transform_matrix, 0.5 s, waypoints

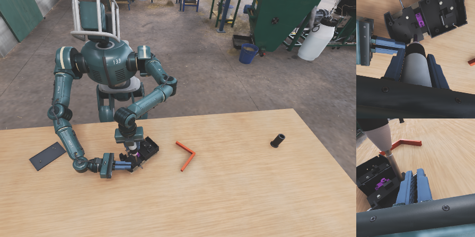R 611 95 66, 5 98 -20, 100 -5 0, 7. L 575 131 176, 0 0 -100, 1 100 0, 37. Base. Camera 1007 230 863, -64 15 -75, 16 99 6
right matrix: 0.006 0.999 0.047 0.611 0.204 -0.048 0.978 0.095 0.979 0.003 -0.204 0.066; gripper: 0.007
left matrix: -1.000 0.010 -0.003 0.575 0.010 1.000 0.001 0.131 0.003 0.001 -1.000 0.176; gripper: 0.037
base: 0.000 0.000 0.000

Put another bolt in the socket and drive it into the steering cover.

right matrix: 0.007 0.999 0.047 0.612 0.204 -0.048 0.978 0.095 0.979 0.003 -0.204 0.066; gripper: 0.009
left matrix: -1.000 0.010 -0.004 0.575 0.010 1.000 -0.003 0.131 0.004 -0.003 -1.000 0.179; gripper: 0.000
